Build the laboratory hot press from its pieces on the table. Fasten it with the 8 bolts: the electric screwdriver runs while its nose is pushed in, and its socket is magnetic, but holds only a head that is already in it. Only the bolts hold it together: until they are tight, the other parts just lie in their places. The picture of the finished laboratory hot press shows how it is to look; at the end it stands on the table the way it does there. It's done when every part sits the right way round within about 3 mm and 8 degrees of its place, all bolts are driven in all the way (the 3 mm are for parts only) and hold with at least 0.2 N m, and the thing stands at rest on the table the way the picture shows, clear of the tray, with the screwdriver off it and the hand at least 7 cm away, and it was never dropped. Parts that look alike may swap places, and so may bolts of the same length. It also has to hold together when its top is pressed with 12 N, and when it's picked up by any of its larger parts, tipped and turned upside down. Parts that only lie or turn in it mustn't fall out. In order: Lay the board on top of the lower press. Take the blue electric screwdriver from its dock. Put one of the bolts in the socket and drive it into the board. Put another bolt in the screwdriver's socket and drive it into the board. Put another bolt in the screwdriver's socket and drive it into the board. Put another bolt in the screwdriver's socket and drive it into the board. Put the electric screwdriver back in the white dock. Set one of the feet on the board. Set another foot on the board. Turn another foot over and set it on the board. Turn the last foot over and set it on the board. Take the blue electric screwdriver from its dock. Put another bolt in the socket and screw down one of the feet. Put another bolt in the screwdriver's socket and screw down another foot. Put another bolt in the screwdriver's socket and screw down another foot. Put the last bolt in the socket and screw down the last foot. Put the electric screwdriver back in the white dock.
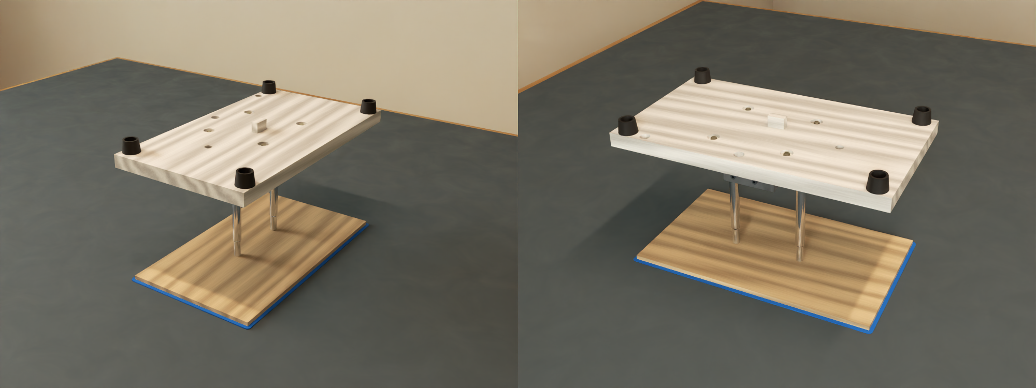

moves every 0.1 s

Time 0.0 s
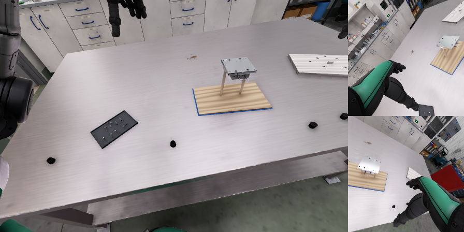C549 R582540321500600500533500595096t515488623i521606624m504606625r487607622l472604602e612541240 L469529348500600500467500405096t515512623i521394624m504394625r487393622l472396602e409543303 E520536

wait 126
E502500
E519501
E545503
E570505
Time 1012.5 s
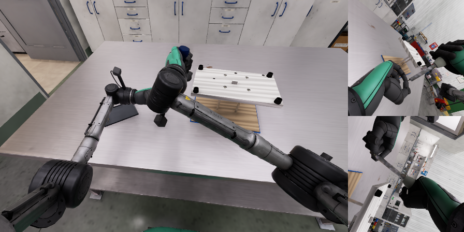C549 R513563355574528561438496578000t535564603i520539566m505537567r491533561l478532559e565578277 L494594348574504432433490426000t518459606i519446607m506455563r490457556l478458551e434589279 E507539

R496498505505483499500
R496499505504483499500
R496498504504483500500m500508494r499509496
R495498504505483500500e527495493
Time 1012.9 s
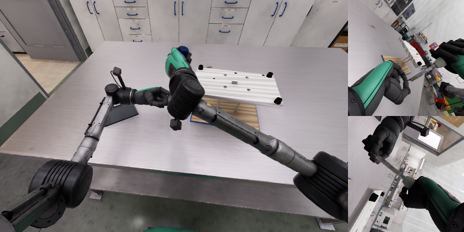C549 R511562357560522577422493562000t535564603i520539566m505537567r491533561l478532559e575578273 L494594348574504432433490426000t518459606i519446607m506455563r490457556l478458551e434589279 E507539

R495498504505483499500
R495498504504483499500r498509497
R494498503504482499500
R494498503505483499500
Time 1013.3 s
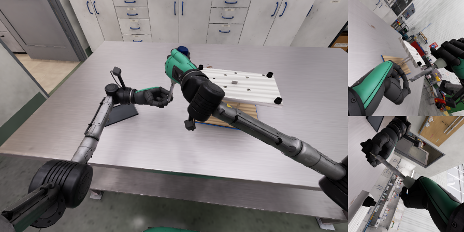C549 R508561360536515592408490538000t535564603i520539566m505537566r490533561l478532559e586575270 L493594348574504432433490426000t518459606i519446607m506455563r490457556l478458551e434589279 E507539

R494498503505483500500
R494498502504484500500
R495498501503486499500r499510497
R496499501503487499500
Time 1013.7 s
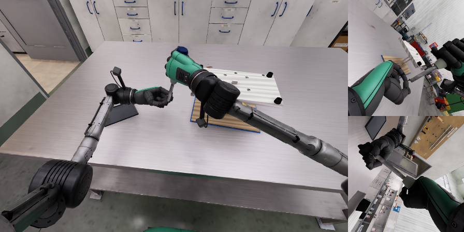C549 R504560361514509599402490515000t535564603i520539566m505537566r490533561l478532559e592572268 L493594348574504432433490426000t518459606i519446607m506455563r490457556l478458551e434589279 E507539

R497499501503490500500
R498499500502493500500
R498499500501495500500
R498499500501496500500
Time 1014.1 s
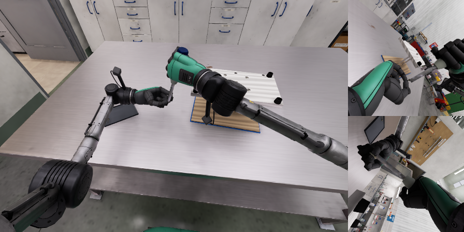C549 R503560361502506600401489503000t535564603i520539566m505537566r491533561l478532559e595570267 L493594348574504432433490426000t518459606i519446607m506455563r490457556l478458551e434589279 E507539

R499499500m500508494
Rl500508490
hold
hold
